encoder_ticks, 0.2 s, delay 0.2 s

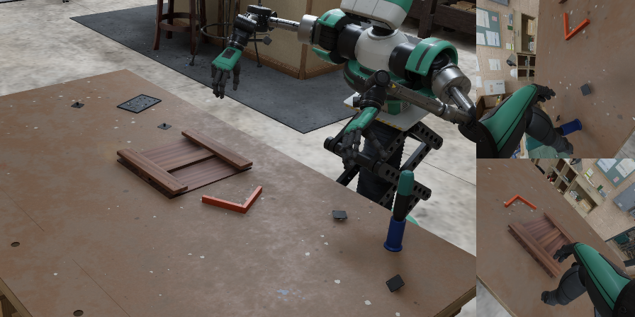R joints 111 67 -83 111 78 -69 31, 571 -232 932, 0 0 -100, 97 26 0, 72, tips 15 3 124, 23 90 125, 6 91 125, -10 40 66, -21 39 59. L joints 78 64 -49 115 42 -93 8, 574 349 928, 8 61 -78, -96 26 10, 96, tips 15 12 123, 21 -106 124, 4 -106 125, -13 -107 122, -27 -102 103. Torso joints 140. Base. Camera 1857 1246 1714, -60 -65 -47, -76 65 5
3310,2814,1108,3314,2934,1267,2406,72,15,3,124,23,90,125,6,91,125,-10,40,66,-21,39,59,2938,2772,1491,3358,2522,992,2135,96,15,12,123,21,-106,124,4,-106,125,-13,-107,122,-27,-102,103,140,0,0,2048

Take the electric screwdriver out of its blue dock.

3310,2813,1108,3314,2934,1267,2406,72,15,4,124,23,90,125,6,91,125,-10,40,66,-21,39,59,2933,2772,1379,3348,2267,1004,2028,96,15,13,123,21,-106,124,4,-107,125,-13,-107,122,-28,-104,103,140,0,0,2048
